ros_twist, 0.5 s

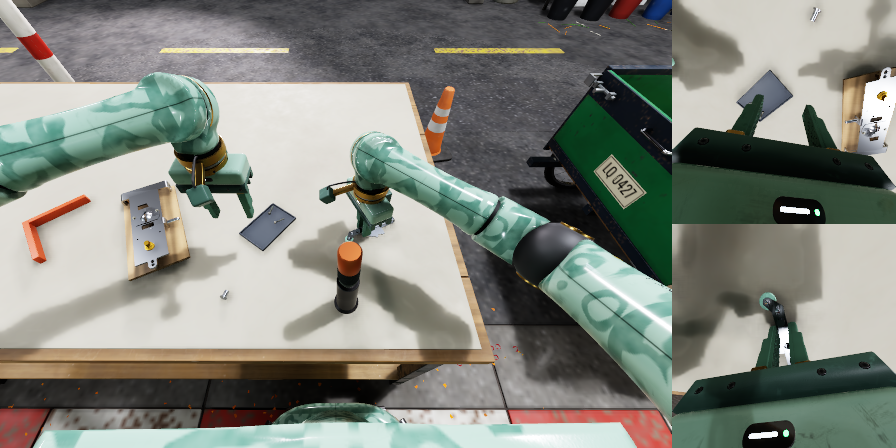R 520 -69 20, 0 0 -100, 91 42 0, 13. L 490 194 124, -1 0 -100, 2 100 0, 56. Base. Camera 171 -1 526, 58 -1 -81, -1 -100 0

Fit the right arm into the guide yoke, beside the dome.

right_twist: {linear: {x: 0.004, y: -0.026, z: 0.071}, angular: {x: 0.00, y: 0.00, z: 0.00}}
right_gripper: {position: 0.000}
left_twist: {linear: {x: 0.000, y: 0.000, z: 0.000}, angular: {x: 0.00, y: 0.00, z: 0.00}}
left_gripper: {position: 0.056}
cmd_vel: {linear: {x: 0.000, y: 0.000}, angular: {z: 0.000}}
